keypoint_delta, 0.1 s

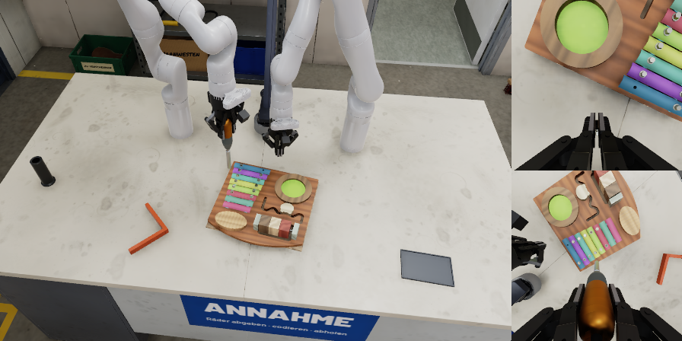R -87 844 904, 2 100 -2, -72 0 -69, 34. L 84 1029 997, 0 99 -12, -99 -2 -16, 4. Camera 1103, 0 75 66, 100 0 0

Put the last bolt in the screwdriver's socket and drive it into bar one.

R500499500476500476525500523 L515497486494501523485502523
